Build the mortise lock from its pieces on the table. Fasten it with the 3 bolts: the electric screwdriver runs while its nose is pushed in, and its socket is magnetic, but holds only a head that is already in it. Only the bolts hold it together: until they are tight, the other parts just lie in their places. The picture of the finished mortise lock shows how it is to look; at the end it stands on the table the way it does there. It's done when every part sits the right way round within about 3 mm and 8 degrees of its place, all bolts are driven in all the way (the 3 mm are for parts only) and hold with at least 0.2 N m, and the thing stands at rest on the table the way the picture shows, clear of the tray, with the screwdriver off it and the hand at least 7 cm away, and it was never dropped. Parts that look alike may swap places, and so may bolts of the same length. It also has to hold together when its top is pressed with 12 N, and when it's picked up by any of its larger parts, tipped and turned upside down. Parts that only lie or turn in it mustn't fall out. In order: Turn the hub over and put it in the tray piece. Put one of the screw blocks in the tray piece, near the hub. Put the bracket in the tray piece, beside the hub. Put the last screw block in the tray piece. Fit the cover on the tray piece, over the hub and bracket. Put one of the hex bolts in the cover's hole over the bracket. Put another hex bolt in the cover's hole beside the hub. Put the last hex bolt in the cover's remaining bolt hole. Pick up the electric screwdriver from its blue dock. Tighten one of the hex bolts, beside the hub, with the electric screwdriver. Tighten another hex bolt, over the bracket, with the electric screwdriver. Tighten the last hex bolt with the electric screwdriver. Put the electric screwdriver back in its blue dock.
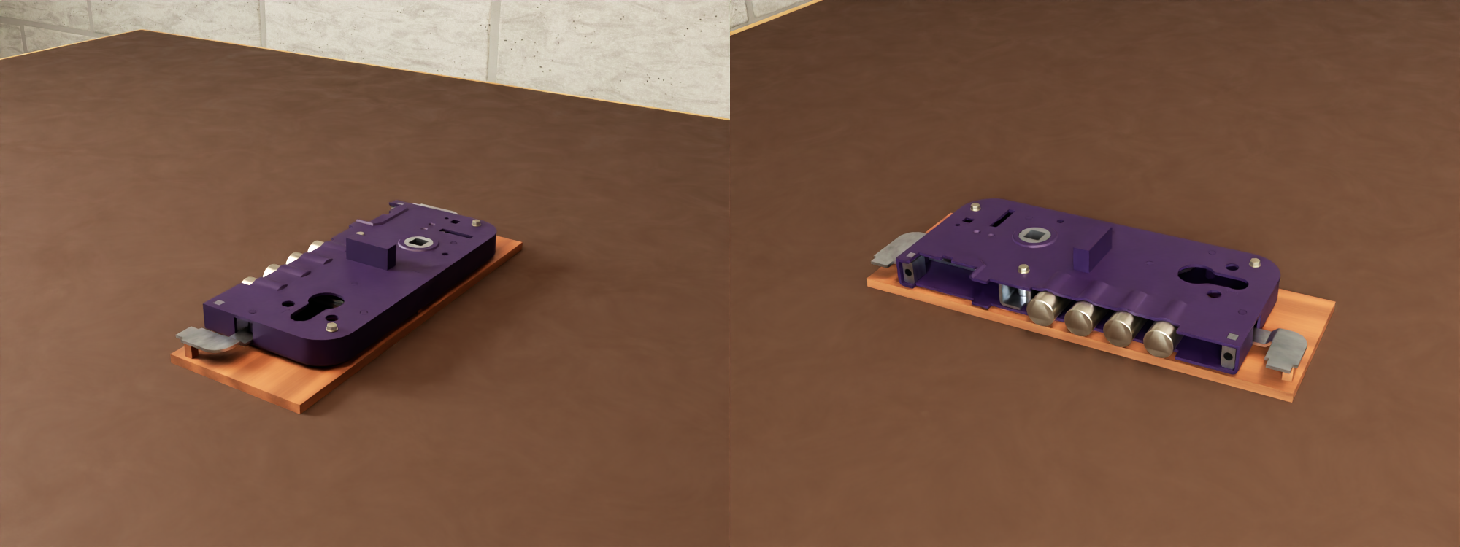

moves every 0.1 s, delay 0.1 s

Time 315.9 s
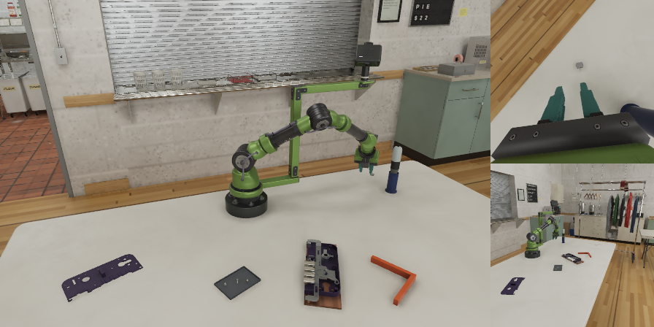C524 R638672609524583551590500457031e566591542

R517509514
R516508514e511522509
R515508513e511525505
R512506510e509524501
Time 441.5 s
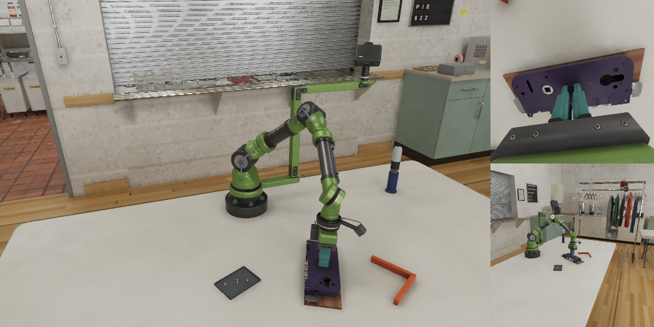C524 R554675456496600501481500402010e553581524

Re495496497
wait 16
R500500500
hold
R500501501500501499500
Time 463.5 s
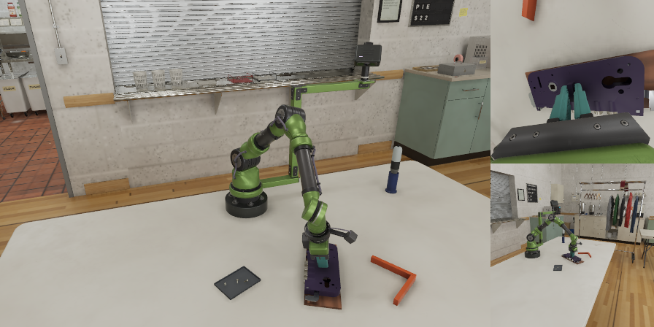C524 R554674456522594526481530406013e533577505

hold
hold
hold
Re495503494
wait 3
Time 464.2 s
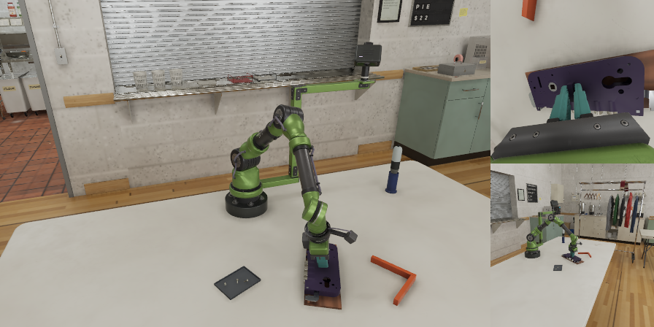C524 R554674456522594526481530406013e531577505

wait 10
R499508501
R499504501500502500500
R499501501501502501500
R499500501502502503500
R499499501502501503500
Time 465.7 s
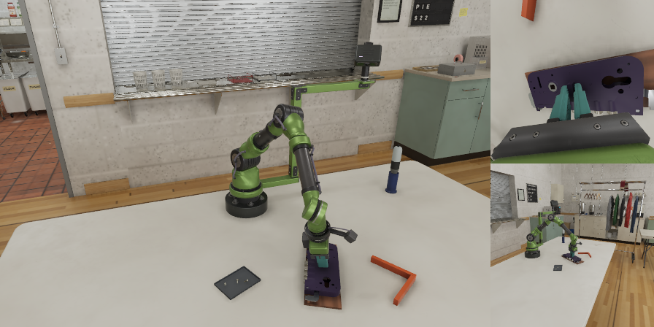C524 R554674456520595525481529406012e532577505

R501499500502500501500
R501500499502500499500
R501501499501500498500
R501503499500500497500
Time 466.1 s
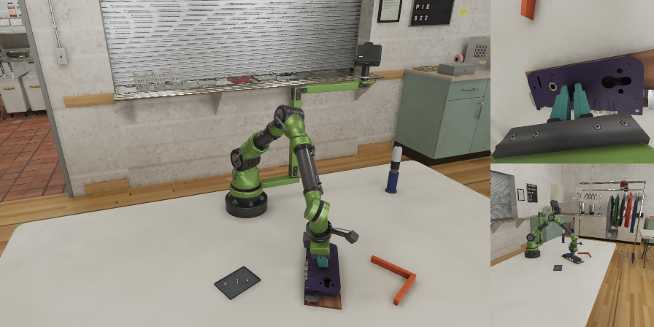C524 R554674456520594526481530407012e532577505

R501504499501500496500
R501505499502499496500
R501507499503499497500
R500508500
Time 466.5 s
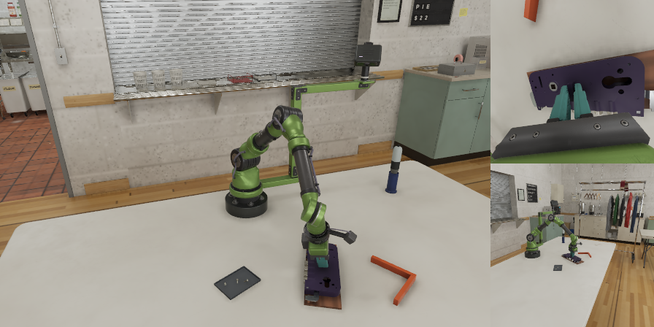C524 R554674456524593528482533407013e531578503

R500509500502498497500
hold
R500510500
R500510500500499499500
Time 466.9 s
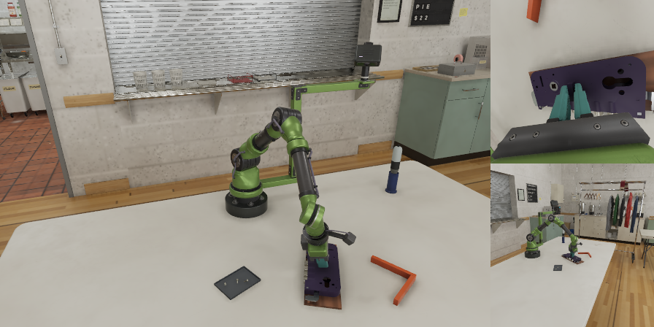C524 R554674456525592530483535408013e530578503

R500510500500501499500
R500510500500502499500
hold
R500510500501501500500
hold
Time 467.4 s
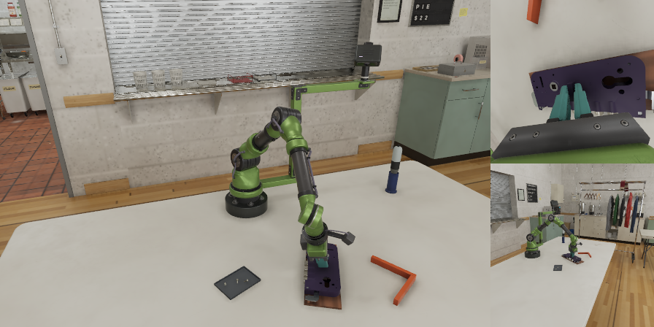C524 R554674456527592529482535408013e530578503

hold
hold
hold
hold
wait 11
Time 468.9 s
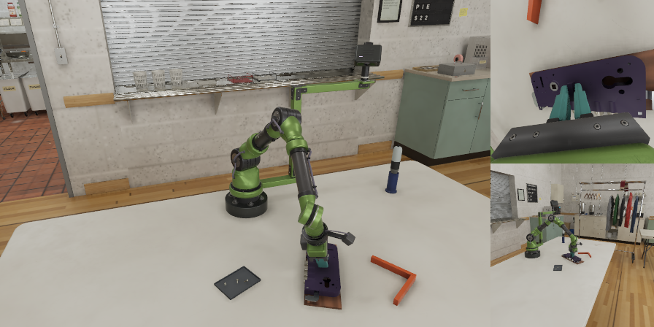C524 R554674456527592530481535408013e530578502

hold
hold
R500507500
R500503500501501499500
R500501500
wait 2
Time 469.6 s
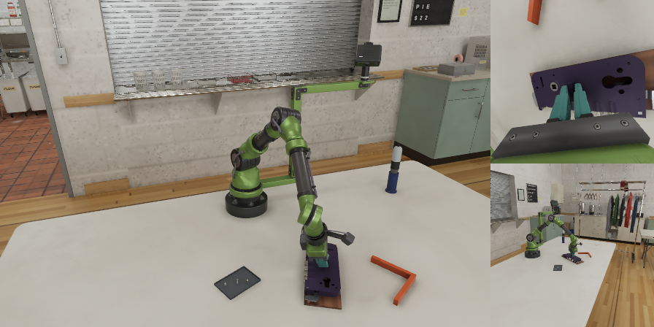C524 R554674456528591530481535408013e529578502

R500502500501500500500
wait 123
R499501500
hold
R500501500501500500514
R500501500501500500505
hold
hold
hold
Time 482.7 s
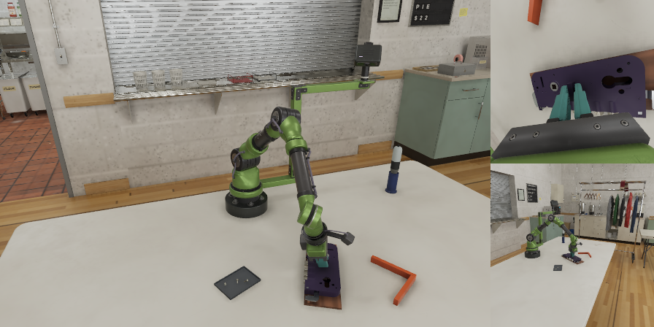C524 R555674456528591530481536409016e529578502

hold
R499501499499499501500
R499500499497499502500
R499499499494499505500
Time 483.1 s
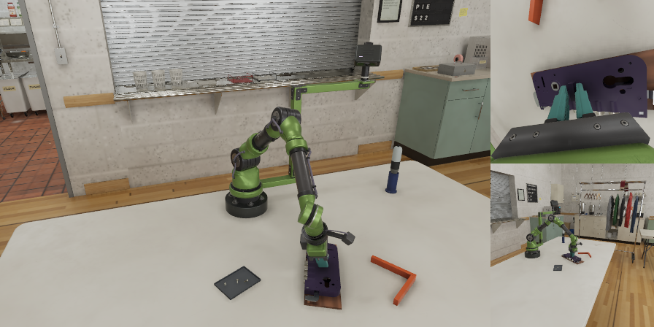C524 R554674456527592530481536408017e529578502

R500499499491499508500
R501499500490498510500
R500500500489498510500
R500502500489499510500
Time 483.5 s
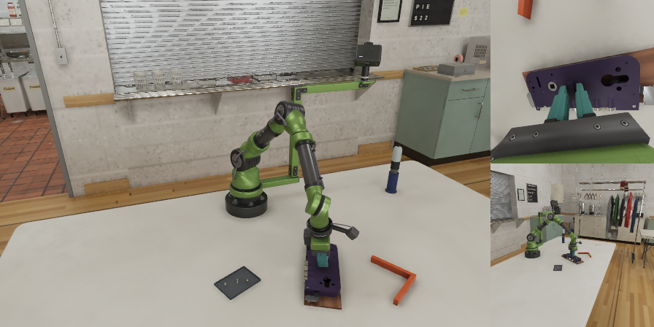C524 R554673456513598516480518404018e534574510

R500503500490499510500
R499503500491498509500
R499502499492499506500
R500502499495500504500
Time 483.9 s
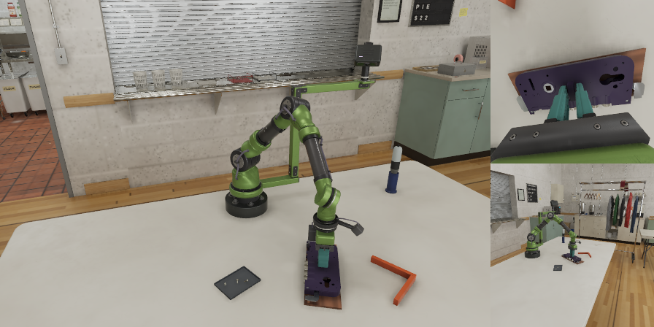C524 R554675456501600502480502402018e539573517

R500502499
R500502500500500500482
hold
hold
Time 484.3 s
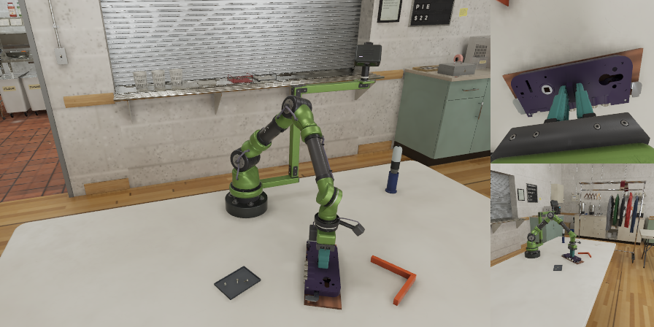C524 R554675456500600501480500402011e540573517

hold
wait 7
Re496499498
hold
hold
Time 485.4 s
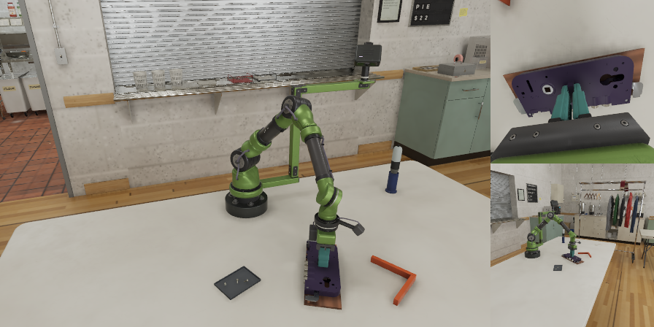C524 R554675456500600501480500402010e539573517

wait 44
R500500499
R500501499501500500500
R500502500501500499500
R499503499
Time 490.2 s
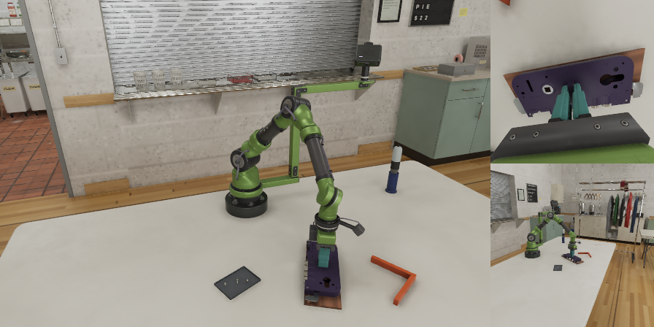C524 R554675456499600501480501402010e539573517

R498503499501501499500
hold
R498503499501501500500
R499502499500501501500
R499501499500501502500
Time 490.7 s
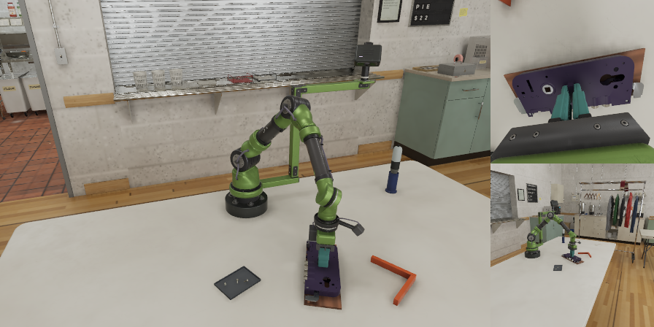C524 R554675456500600501480501402010e538573516

R499500499500501503500
R499500500500501503500
R500500500501500503500
R501500501
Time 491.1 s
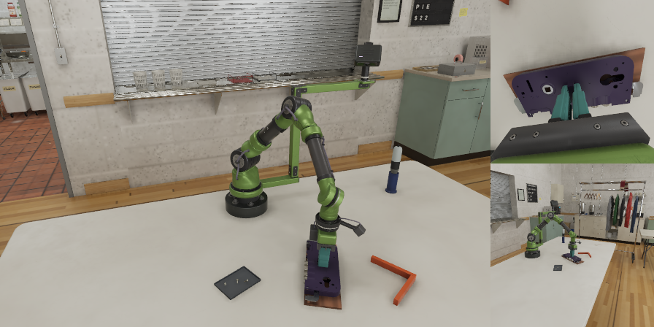C524 R554675456497600501480501402010e540573517

R501501501
R501501501500500500500
R501501501500500499500
R501501501500500498500
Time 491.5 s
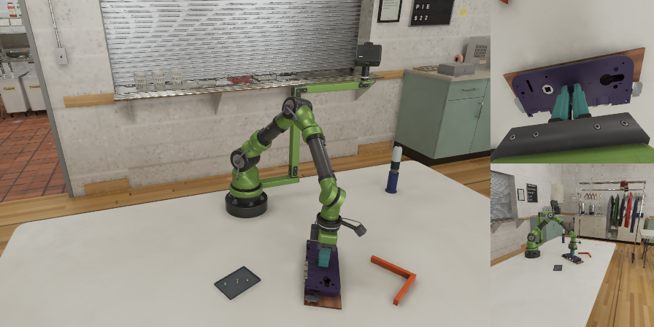C524 R554675456497600501480501402010e540573517

R501502501500500498500
R501502501500500498500
R501503501501500498500
R501504501501500498500
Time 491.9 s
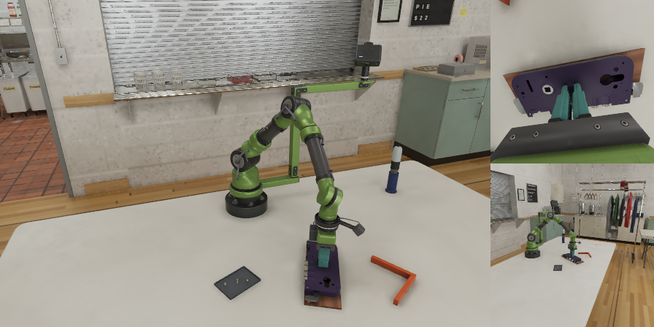C524 R554675456499600501480501402010e539573517

R501505501502500497500
R501506501
R501507501502500498500
hold
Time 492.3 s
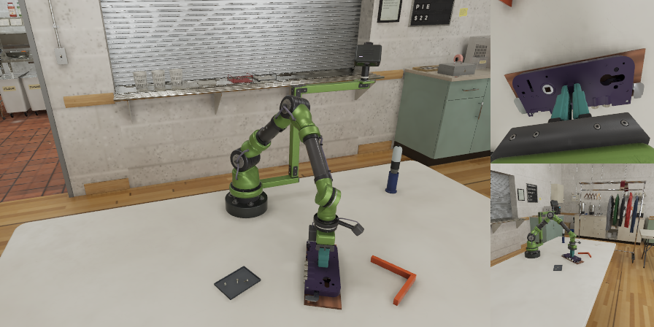C524 R554675456501600502480502402010e538572516

hold
hold
hold
hold
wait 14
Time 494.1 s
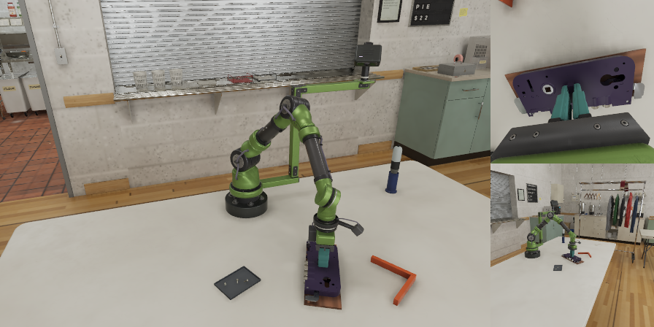C524 R554675456502600502480502402010e538573516

hold
hold
hold
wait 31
R501507501502500498500
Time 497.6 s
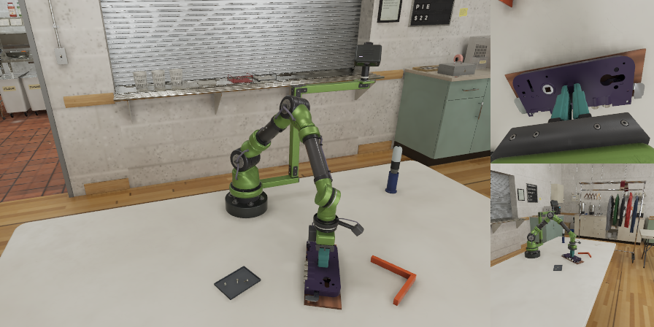C524 R554675456502600502480502402010e538573516

R501508501504500497500
R500508501504500497500
hold
hold
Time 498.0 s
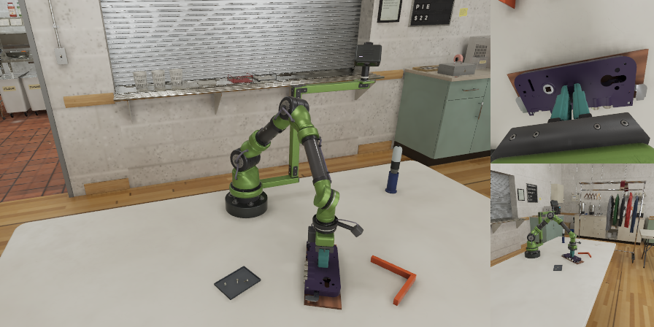C524 R554675456504600505480506402010e537573514

R499508501501501499500
R499508502
hold
R498508501
R498508501502501500500
hold
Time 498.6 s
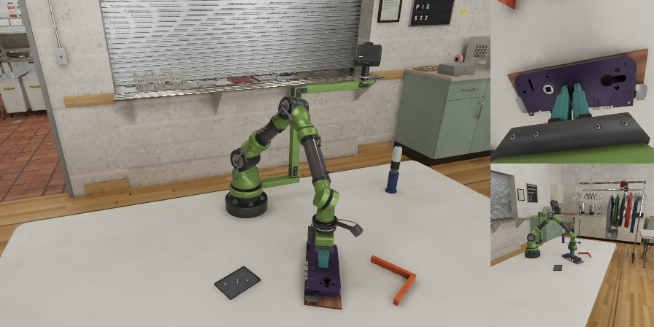C524 R554676456505600505480506402010e537573514

R498508500
hold
R498508499
hold
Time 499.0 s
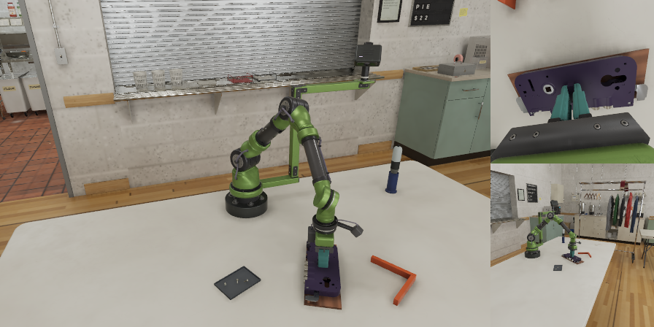C524 R554676456504600506480507402010e537573514

R498508498501500500500
hold
R498508498500500500500
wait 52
R499506498
R499504499501501500500
R499502500
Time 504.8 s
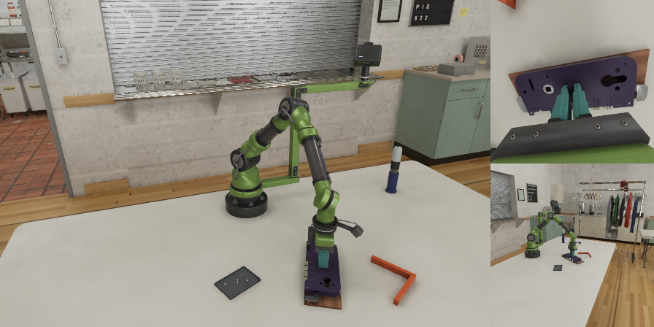C524 R554676456504600506480507402010e537573514

R499501500501501501500
R500500500501501502500
R500499501502501502500
hold
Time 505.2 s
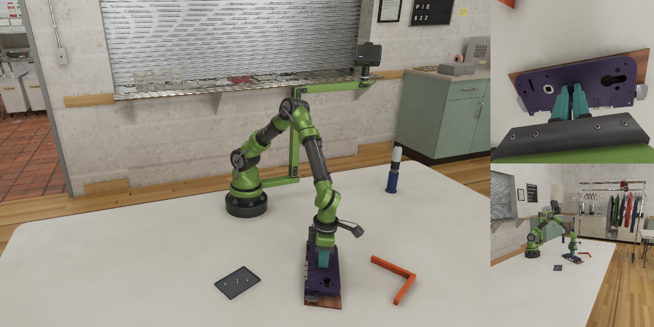C524 R554675456502600507480507402010e538574514

hold
hold
R500501501500500500500
R500501501500500499500
R500501501501501498500
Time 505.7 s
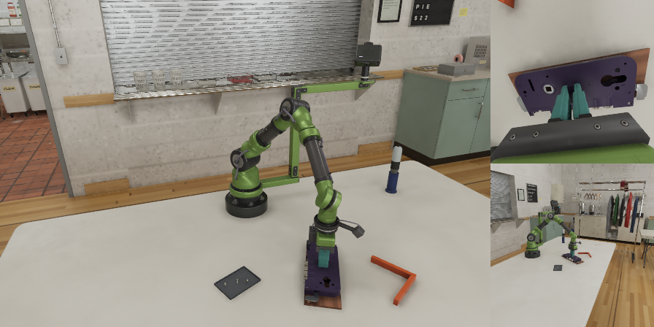C524 R554675456502600506480506402010e537573514

R500502501
hold
R500502501501501498500
hold
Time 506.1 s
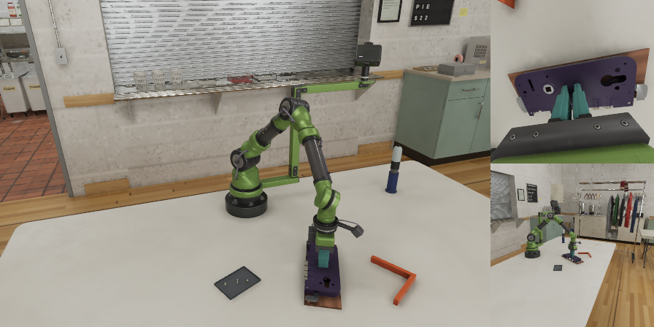C524 R554676456504600506480506402010e537573514

hold
hold
hold
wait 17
R500502501502500500514
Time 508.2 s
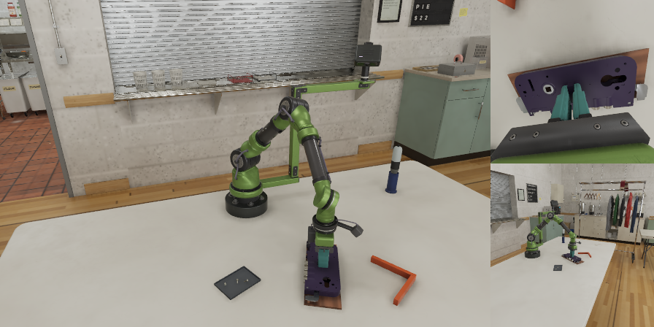C524 R554676456504600505480506402010e537573514

R500502501502500500508
hold
hold
R498502496500500499500
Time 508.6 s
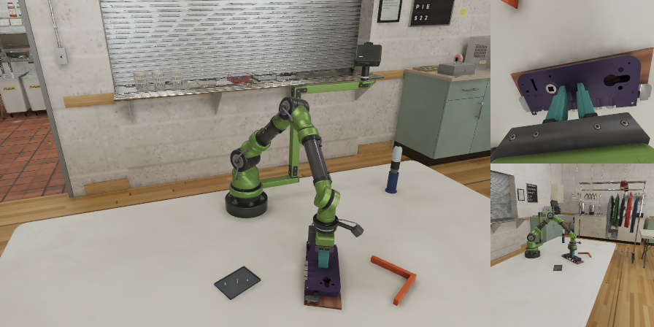C524 R554675456504600507480508402017e537573514

hold
R499500498
R499497498
R497492496499500500500
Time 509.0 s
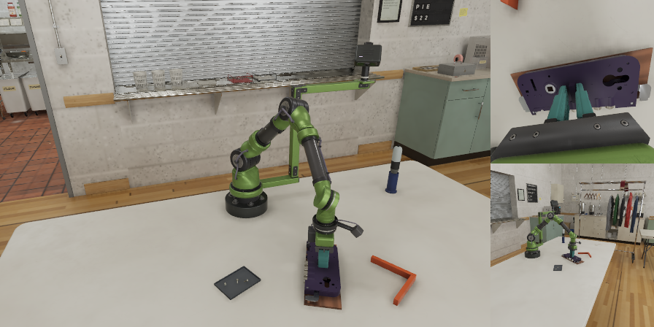C524 R554675456505600508480509403018e537573514

R495488493
R492489486498500501482
R486493476497500502500
R480497469497499502500
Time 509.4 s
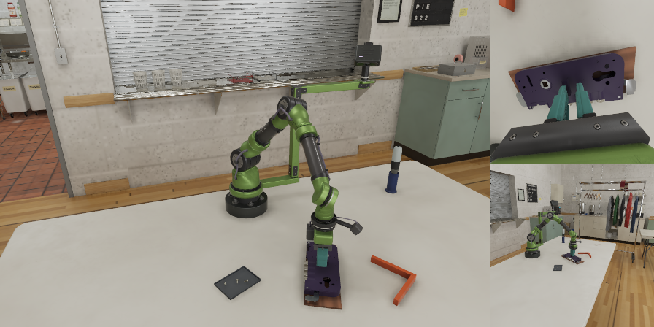C524 R551671450503600505479505402009e535573512

R478500466497499502500
R480503469497499502500
R485506477497500501500
R491507486
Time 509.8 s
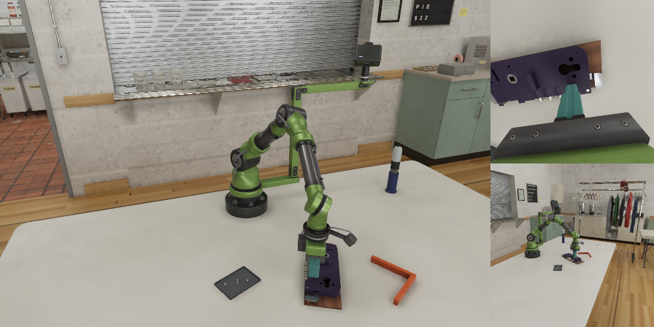C524 R542672437501600501480501402000e533578505

R496507493
R499506498
hold
hold
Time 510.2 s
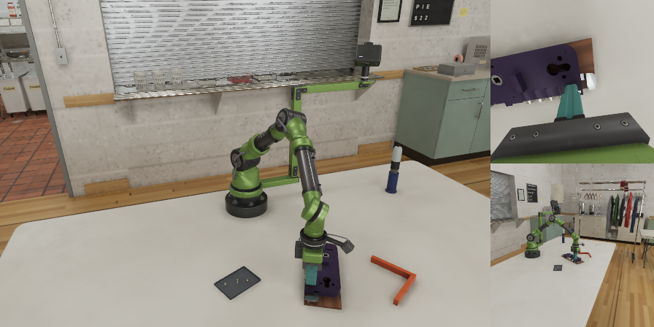C524 R541674435501600500480501402000e533580503

hold
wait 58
R500502500500500501500
R500504500
R500504500
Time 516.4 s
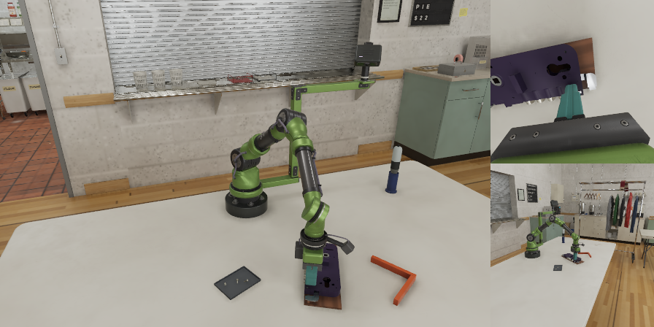C524 R541675435500600500480500402000e534580503

R500503500
R500503500
R500503500
R500505500
R500506500
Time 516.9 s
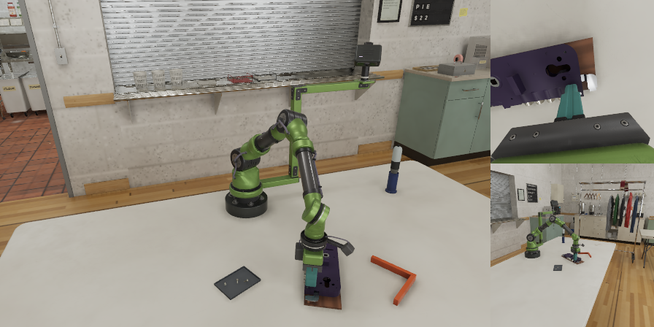C524 R541676435500600500480500402000e534580503

R500508500
R500509500
R501509501
hold
R500509501
hold
R499509500
hold
R500509499
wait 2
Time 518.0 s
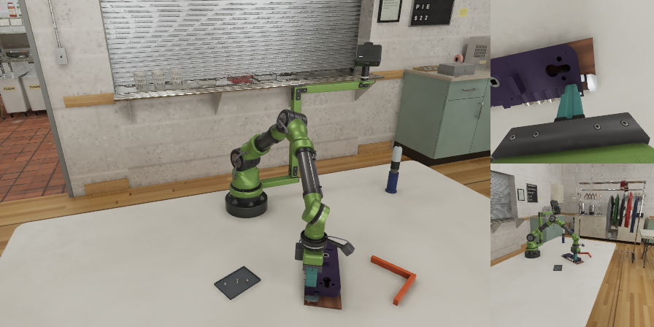C524 R541676435500600500480500402000e534581503

R501509499
R502509500
hold
R501509500
hold
R500509500
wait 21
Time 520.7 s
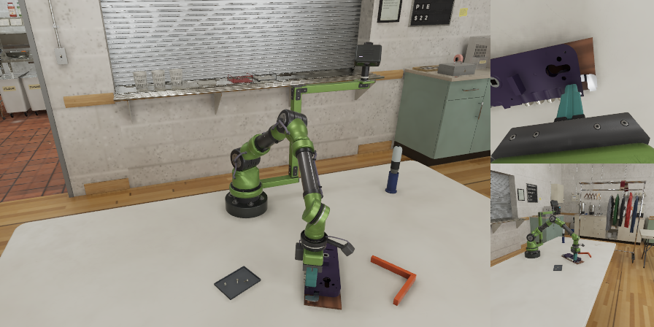C524 R541676435500600500480500402000e534581503

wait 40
R500510500
R500511500
R500512500
R500513500
hold
R500513499
hold
R499513499
R499513500
R499513501
R500513502
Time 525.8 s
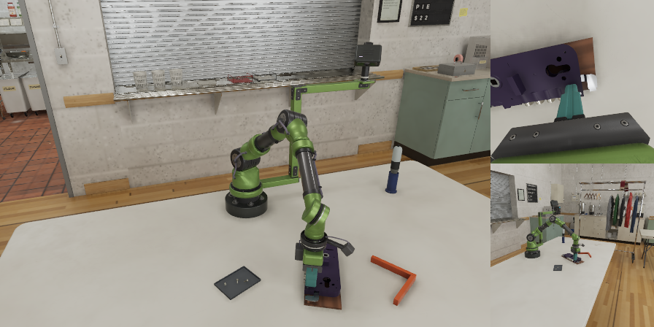C524 R541676435500600500480500402000e534581503

hold
R501513502
R502513501
R502513500
R502513499500499500500
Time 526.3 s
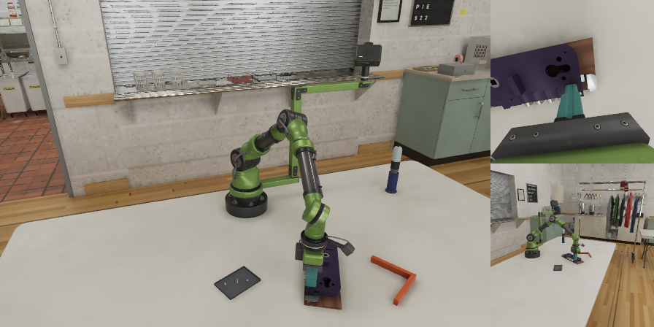C524 R541676435500600500480500402000e534580503

hold
R501513500
R500513501
hold
hold
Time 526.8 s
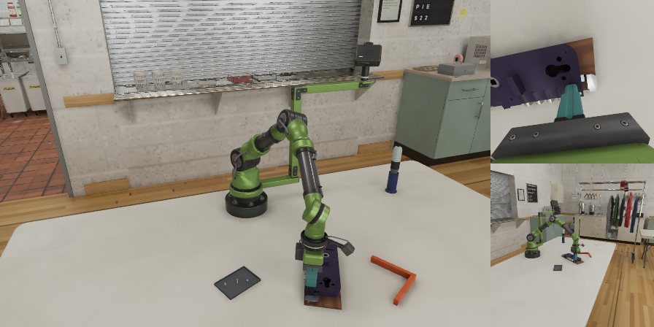C524 R541676435500600500480500402000e534580503

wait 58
R500511501
R500508501
R500505501
R500502501
R500499501
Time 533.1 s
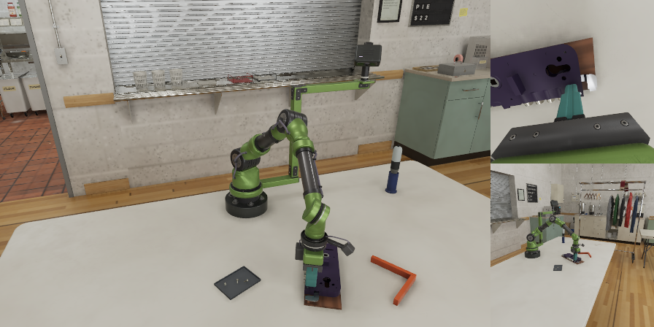C524 R541676435500600500481500402000e534580503

R500496501
R500494500
R500494499
R500495499
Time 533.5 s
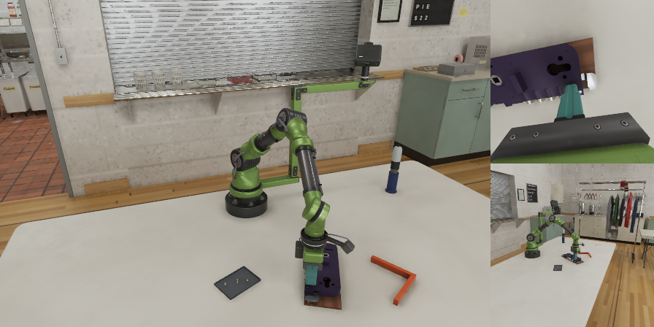C524 R541674436500600500481500402000e534580504

R500498500
hold
hold
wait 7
R501498500500499500500
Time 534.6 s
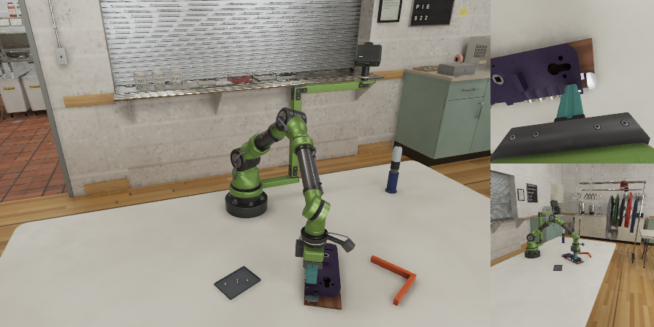C524 R541673436500600500481500402000e534579504

R501496501500496500530
R502495503500488500500
R503495504500480500500
R504497506500473500500
